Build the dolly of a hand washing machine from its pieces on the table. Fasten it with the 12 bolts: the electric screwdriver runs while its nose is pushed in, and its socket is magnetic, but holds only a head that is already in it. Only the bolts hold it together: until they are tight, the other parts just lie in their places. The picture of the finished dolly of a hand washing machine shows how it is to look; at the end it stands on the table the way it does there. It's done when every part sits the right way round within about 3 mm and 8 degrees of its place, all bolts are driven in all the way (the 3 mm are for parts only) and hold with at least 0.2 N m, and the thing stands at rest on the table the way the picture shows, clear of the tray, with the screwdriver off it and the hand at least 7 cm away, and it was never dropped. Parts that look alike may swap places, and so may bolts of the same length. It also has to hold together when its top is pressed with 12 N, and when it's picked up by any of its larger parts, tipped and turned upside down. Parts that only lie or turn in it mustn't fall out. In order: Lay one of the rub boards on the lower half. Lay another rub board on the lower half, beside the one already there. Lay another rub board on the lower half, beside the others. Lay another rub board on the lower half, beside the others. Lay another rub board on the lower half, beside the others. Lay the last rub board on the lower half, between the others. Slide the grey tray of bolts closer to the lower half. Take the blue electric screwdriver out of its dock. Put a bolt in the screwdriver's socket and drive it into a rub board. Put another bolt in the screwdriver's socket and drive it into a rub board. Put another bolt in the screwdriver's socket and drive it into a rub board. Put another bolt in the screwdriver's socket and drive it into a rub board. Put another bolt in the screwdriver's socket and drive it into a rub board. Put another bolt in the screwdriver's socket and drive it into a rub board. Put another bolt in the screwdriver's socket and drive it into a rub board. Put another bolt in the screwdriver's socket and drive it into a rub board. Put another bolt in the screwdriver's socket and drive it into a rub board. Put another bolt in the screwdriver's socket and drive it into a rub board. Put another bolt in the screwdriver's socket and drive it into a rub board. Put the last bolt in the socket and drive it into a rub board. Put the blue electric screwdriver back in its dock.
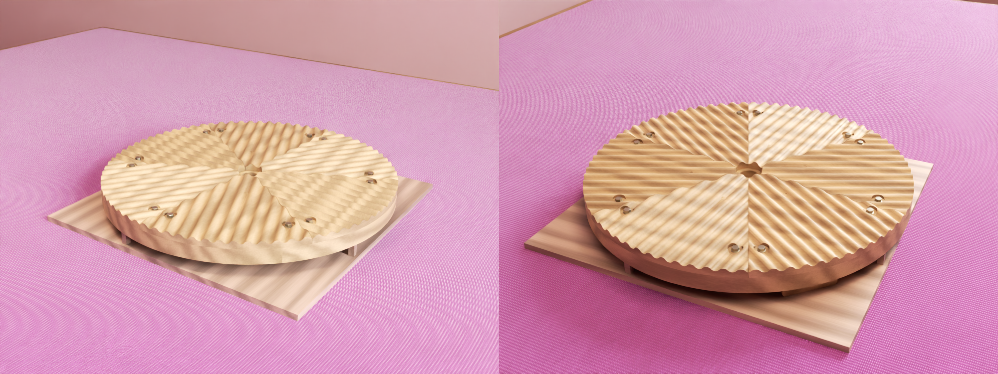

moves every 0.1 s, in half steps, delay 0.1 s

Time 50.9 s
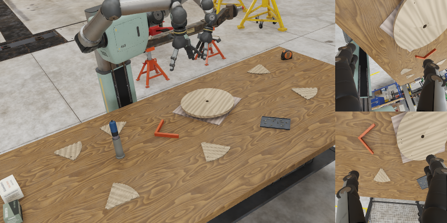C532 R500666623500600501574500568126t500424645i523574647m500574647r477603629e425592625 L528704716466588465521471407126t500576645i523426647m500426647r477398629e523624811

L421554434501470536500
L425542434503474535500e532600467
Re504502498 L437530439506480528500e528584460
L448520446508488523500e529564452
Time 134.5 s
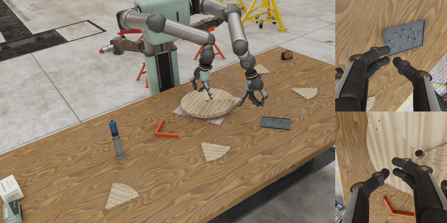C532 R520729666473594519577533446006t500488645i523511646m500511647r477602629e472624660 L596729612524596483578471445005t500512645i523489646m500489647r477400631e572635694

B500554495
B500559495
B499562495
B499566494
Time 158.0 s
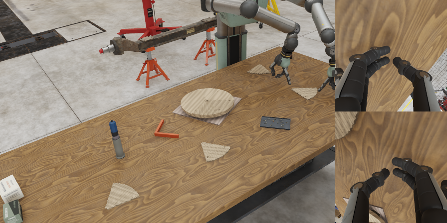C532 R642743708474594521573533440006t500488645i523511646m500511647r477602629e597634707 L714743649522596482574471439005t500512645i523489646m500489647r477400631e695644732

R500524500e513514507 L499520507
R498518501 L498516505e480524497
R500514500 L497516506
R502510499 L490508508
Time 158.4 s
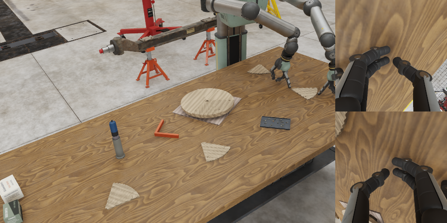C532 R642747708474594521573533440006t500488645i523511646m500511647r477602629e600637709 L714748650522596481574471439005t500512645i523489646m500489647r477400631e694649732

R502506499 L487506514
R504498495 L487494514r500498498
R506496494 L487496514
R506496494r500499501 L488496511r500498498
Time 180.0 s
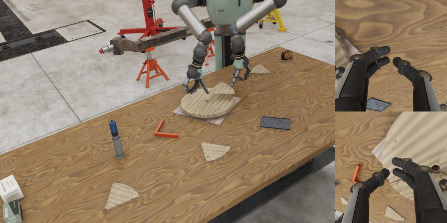C532 R506728659469594488589533532006t500488645i523511646m500511647r477601631e504625728 L589732691518598507592481536005t500513645i523489646m500489647r477403634e636624707

R515542510503498494500r500514482 L497528499502504499500r500485482
R514546513502500495500r500514482 L496530500503504496500r500485482
R513538511502498495500r500514482e499538498 L493516499504504486500r500485482
R513524507r500514482 L487496498507502480500r500485482e414504517
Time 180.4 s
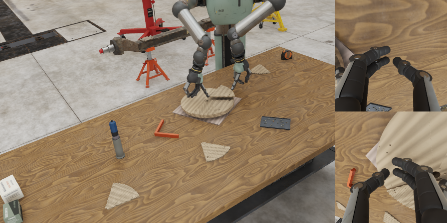C532 R507736661470595490590531531006t500488645i523511646m500511647r477601631e504631728 L590738691521597508591478534005t500513645i523489646m500489647r477403634e633628707

R510512506r500514482 L486490499504502486500r500485482
Rr500513482 Lr500485482
Rr500514482 Lr500485482
R515498506501498497500r500514482 Lr500485482
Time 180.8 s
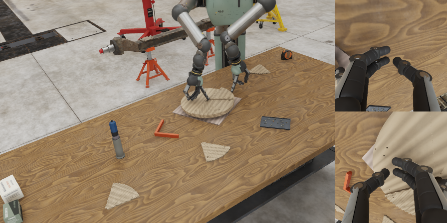C532 R507740661471595490590531531006t500488645i523511646m500511647r477601631e504634728 L589738691532594512588466533005t500513645i523489646m500489647r477402634e622629709

Rr500514482 Lr500485482
Rr500514482 Lr500485482
Rr500514482 Lr500485482
Rr500514482 Lr500485482
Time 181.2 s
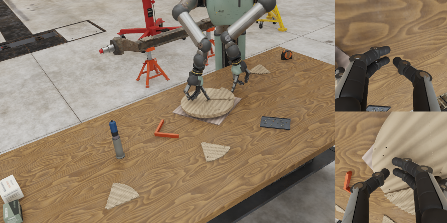C532 R507740661471595490590531531006t500488645i523511646m500511647r477601631e504634728 L589738691532594512588466533005t500513645i523489646m500489647r477402634e622629709

Rr500513482 Lr500485482
Rr500514482 Lr500485482
Rr500514482 Lr500485482
Rr500514482 Lr500485482
Rr500514482 Lr500485482
Rr500514482 Lr500485482
Rr500514482 Lr500485482
R509500504r500514482 L490500499r500485482
R507504501498496496500r500514482 L487504498496500502500r500485482
R507508501r500513482 L486504496r500485482
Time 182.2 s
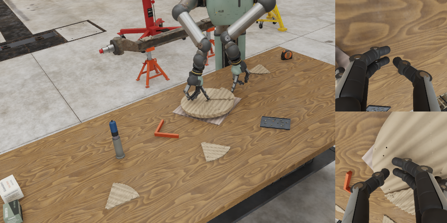C532 R507740661471595490590531531006t500488645i523511646m500511647r477601631e504634728 L589738691532594511588466533005t500513645i523489646m500489647r477402634e622629709

R508506502r500513482 L489502497496502502500r500485482
R509504504500498496500r500514482 L492502498r500485482
R511502503r500513483 Lr500485482
R511502503t500503500i500497500m500497500r500506494 L493500499t500497500i500502500m500503500r500491491
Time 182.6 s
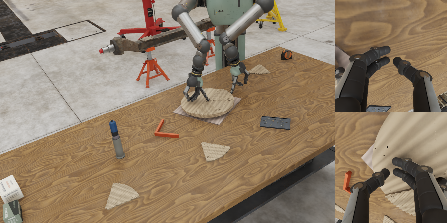C532 R506741660472595489590530531006t500488645i523511646m500511647r477601631e503635728 L588740690533594510588466533005t500513645i523489646m500489647r477402634e620630710

R508500502t500505500i500495500m500495500r500503497 L494498501t500495500i500504500m500505500r500494494
R505500502m500495500r500502498 L496498502i500504500r500495495
R501500502t500505500i500495500m500495500 L501498502t500495500i500505500m500505500
R499498503t500507497i500495498m500494497r500502498 L506498503t500498499i500501499m500502499r500494495
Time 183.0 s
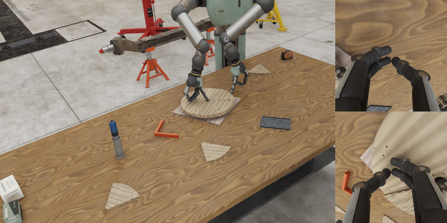C532 R506742660473596488590529531000t500491645i523507647m500507647r477599632e503635728 L588740690532594510588467533000t500509645i523492646m500493647r477403634e620630710

R499496503t500518491i500487494m500485493r500499500 L509498504t500488494i500509496m500510495r500496497
R499492503t500517491r500501500 L510498506m500510495r500496497
R499488503t500507496i500498498m500494496r500503497 L515502507t500495497i500502499m500504498
R501480502t500495501i500511504m500501499r500504497 L515504507t500504501i500492503m500497500r500498498
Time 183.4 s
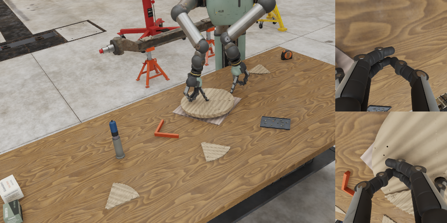C532 R506741660474596489590529532000t500497643i523497642m500506647r477597634e502635728 L589740691531594509589467533000t500505643i523499644m500494646r477400631e622630709

R504476503t500490502i500516505m500504500r500504496 L510502506t500508501i500489503m500495500
R505478504i500512504 Lt500507501r500497497
Lt500505501
hold
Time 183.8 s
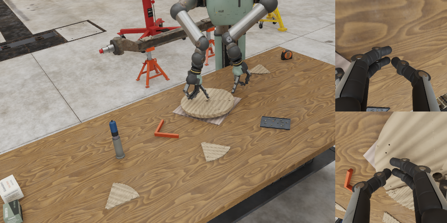C532 R506737660473596488590529532002t500490644i523508646m500509647r477601630e501632728 L591741692531595509589467533002t500510644i523491646m500490646r477400631e624630708

Rt500499500
hold
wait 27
R502494504
R502484504 L504486503
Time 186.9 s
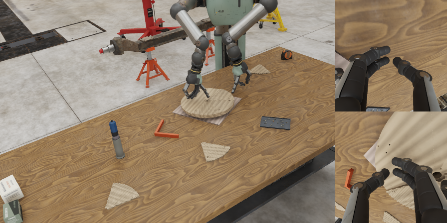C532 R506737660473596489590529532006t500488645i523510647m500511647r477602629e501632728 L591741692531594509589467533006t500512645i523489646m500489646r477400631e624630708

R503474505 L505472502
R509462516500506500500 L505460502
R514452526500512500500 L510456501501502502500e510466501
R519440540501518502500 L516448496501510502500e510446506
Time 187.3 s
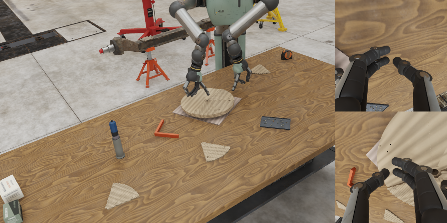C532 R507732661473596489591529530006t500488645i523510647m500511647r477602629e500629729 L592736691531595509589467533006t500512645i523489646m500489646r477400631e626626708

R523434547503522501500 L525440487499516503500e514438508
R525430550503524501500e502448508 L534430479501520502500
R528428551503524501500e513432511 L541420475501526502500
R529428553501524502500e519428515 L544416472501528502500
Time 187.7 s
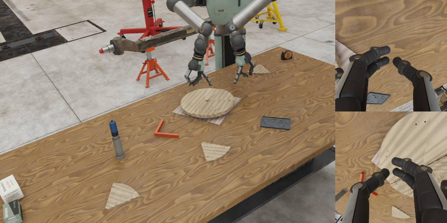C532 R511719670472596494594529516006t500488645i523510647m500511647r477602629e498619731 L596723689531595506592469523006t500512645i523489646m500489646r477400631e631613710

R527430554501524502500e520434516 L545418473501528502500
R524426553501526502500e526428518 L544418472501528502500
R523428551503524501500e532426521 L541420471501528502500
R522438545504520503500e531440519 L537428475500524500500
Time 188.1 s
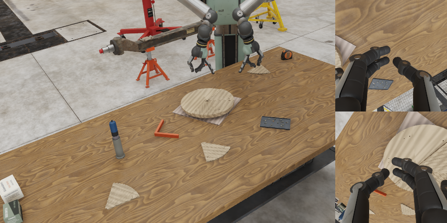C532 R517703681470595499595530499006t500488645i523510647m500511647r477602629e501602736 L606705682529596500596471503006t500512645i523489646m500489646r477400631e640599714

R518448538502518504500e530452518 L531436478500522500500
R514462526501514502500 L524454485500516500500
R510474518500510500500 L516470491499510498500
R503488510 L507484496
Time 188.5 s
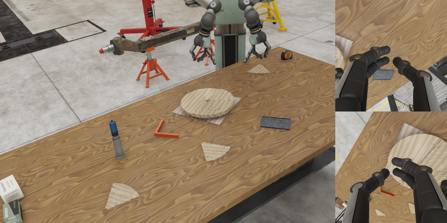C532 R521692689468595504594532487006t500488645i523510647m500511647r477602629e505591741 L613692677528596496595471487006t500512645i523489646m500489646r477400631e647590719

R500496504 L500494500
hold
hold
hold
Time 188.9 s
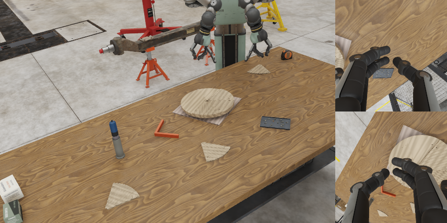C532 R522690690469595505594532485006t500488645i523510647m500511647r477602629e505590741 L613690676529596495594470485006t500512645i523489646m500489646r477400631e647589720

B501499500
B502495502
B504491503
B506487504
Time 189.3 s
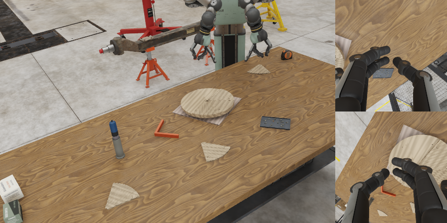C532 R521690690468595505594532485006t500488645i523510647m500511647r477602629e504590741 L613690676529596495594471486006t500512645i523489646m500489646r477400631e646589719

R495500503 B508483506
B510480507
B512476508
B513472510
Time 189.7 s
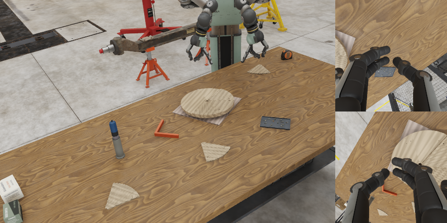C532 R515690686468595504594532487006t500488645i523510647m500511647r477602629e498590737 L607690674529596496595470487006t500512645i523489646m500489646r477400631e640589718

B515469511
B517466512
B519462513
B520458515
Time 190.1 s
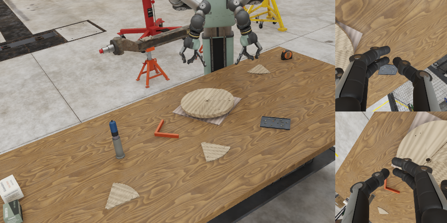C532 R505690679468595503594532490006t500488645i523510647m500511647r477602629e487590730 L597690670529596497595470491006t500512645i523489646m500489646r477400631e629589715

B522455516
B523453516
B525450517
B526447519
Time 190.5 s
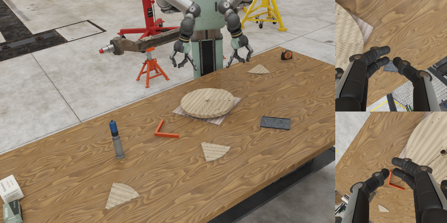C532 R490690668468595502595532495006t500488645i523510647m500511647r477602629e471590719 L583690663529596498595471495006t500512645i523489646m500489646r477400631e614589711

B527445519
B528444520
B529441521
B530439522
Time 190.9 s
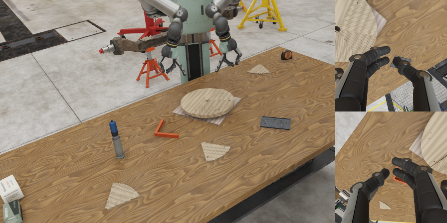C532 R474690654468595500595532500006t500488645i523510647m500511647r477602629e452590704 L567690655530596500596470501006t500512645i523489646m500489646r477400631e595589704

B531438522
B532436522
B532435523
B533433523
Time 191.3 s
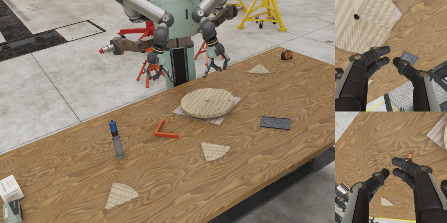C532 R456690637468595498595532507006t500488645i523510647m500511647r477602629e431590685 L549690644529596502595470507006t500512645i523489646m500489646r477400631e574589696

B533434523
B534433524
B533434523
B533433523
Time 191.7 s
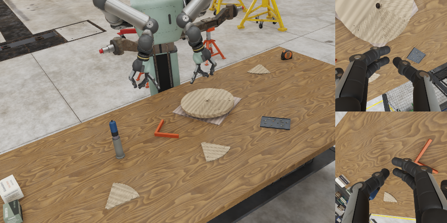C532 R438690617469595495594532514006t500488645i523510647m500511647r477602629e410590664 L530690631529595504594470514006t500512645i523489646m500489646r477400631e551589684

B533433524
B534432524
B533435523
B533435523
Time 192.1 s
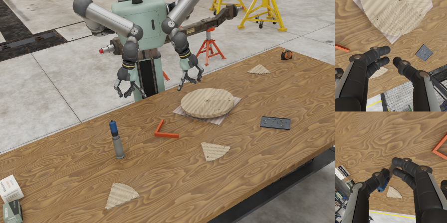C532 R422690597469595493593532520006t500488645i523510647m500511647r477602629e390590641 L513690617529595506593470521006t500512645i523489646m500489646r477400631e530589672

L502500504501500502500 B532435523
B531438522
L500498504500500500500 B530439521
B529441520
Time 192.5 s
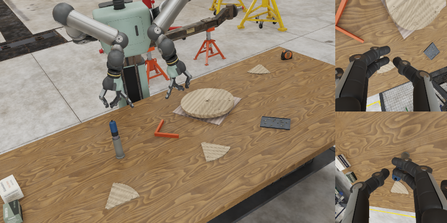C532 R408690576470595491591532527006t500488645i523510647m500511647r477602629e373590617 L497690603528596508592471527006t500512645i523489646m500489646r477400631e511589658

B529442520
B528445520
B526448519
B525449518
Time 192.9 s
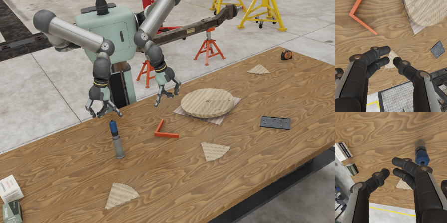C532 R397690557470595489589532532006t500488645i523510647m500511647r477602629e359590596 L484690589528596510590470533006t500512645i523489646m500489646r477400631e494589645

B523453516
B522455515
B520458515
B518462514
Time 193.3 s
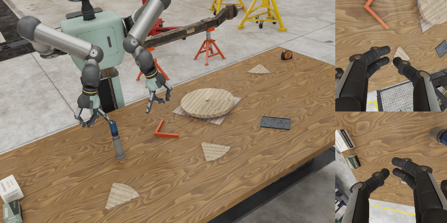C532 R388690540471595488587532537006t500488645i523510647m500511647r477602629e348590577 L474690577527596512588471537006t500512645i523489646m500489646r477400631e481589632

B517464513
B516468511
B514471510
B512475509
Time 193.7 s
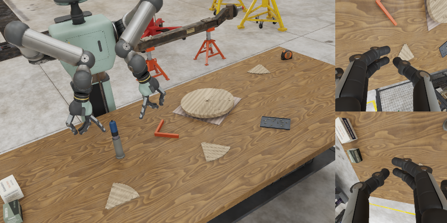C532 R383690528471595487586532540006t500488645i523510647m500511647r477602629e341590563 L467690568527596513587471540006t500512645i523489646m500489646r477400631e471589623

B510479507
B508483506
B506487505
B505491503
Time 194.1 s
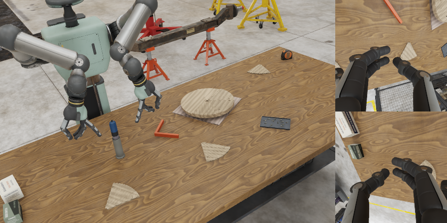C532 R380690521472595486585532542006t500488645i523510647m500511647r477602629e337590554 L463690562526596513586470542006t500512645i523489646m500489646r477400631e466589618

B503495502
hold
hold
hold
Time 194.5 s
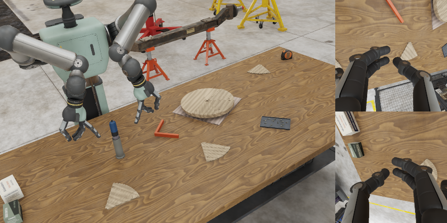C532 R379690519472595486585532542006t500488645i523510647m500511647r477602629e336590551 L462690561526596513585471543006t500512645i523489646m500489646r477400631e464589616

hold
hold
hold
hold
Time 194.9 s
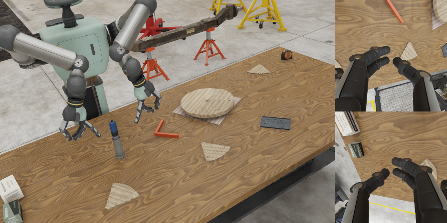C532 R380690520472595486585532542006t500488645i523510647m500511647r477602629e336590551 L463690561526596513585471543006t500512645i523489646m500489646r477400631e464589616

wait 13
Rt500499500i500502500m500501500
R506502494496502497500t500495500i500505500m500505500 L499502507
R515508485492502493500t500492500i500508500m500508500 L500506513
R529516473486504487500t500489500i500510500m500511500 L503512521
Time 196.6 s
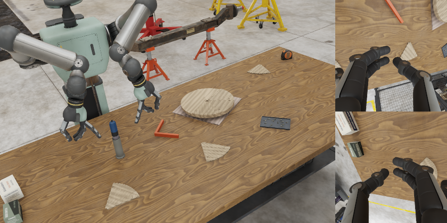C532 R381691518473595484586531541010t500485645i523513647m500513647r477602629e337590551 L463691562526596513585471543006t500512645i523489646m500489646r477400631e465589616

R539522463481506481500t500488500i500512500m500512500 L505518529
R548526455476508477500t500488500i500512500m500512500 L508524535
R555528450474508473500t500488500i500512500m500512500 L509528541
R555530447474506473500t500488500i500511500m500511500 L508532548502500499500
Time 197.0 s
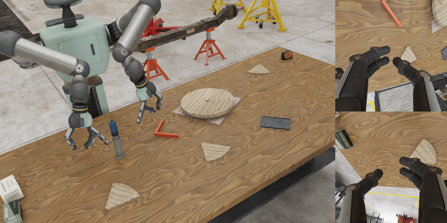C532 R390696509485595471592524532036t500473645i523526647m500526647r477602629e337594549 L464695568526596513585471543006t500512645i523489646m500489646r477400631e469590619

R555530447473506471500i500508500e501548477 L510534552
R557532446474508469500e492568468 L510536552
R555532447477508470500 L510536552499500498500
R554532445478506469500 L510540547
